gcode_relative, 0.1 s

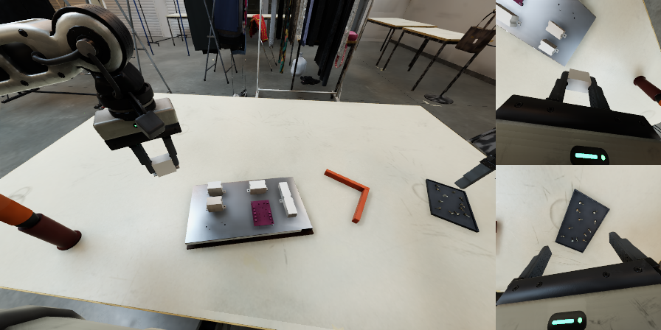R 441 -549 108, 0 0 -100, 23 -97 0, 110. L 344 214 184, 0 1 -100, -57 82 1, 37. Base. Head 6 46. Camera 120 9 431, 69 8 -72, 11 -99 0

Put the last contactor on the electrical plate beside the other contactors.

T1 G91 G1 X0.0 Y0.0 Z0.0 A0.0 B0.0 C0.0 S110.0
T2 G91 G1 X-8.9 Y-16.7 Z-11.9 A0.1 B0.0 C-3.5 S27.3
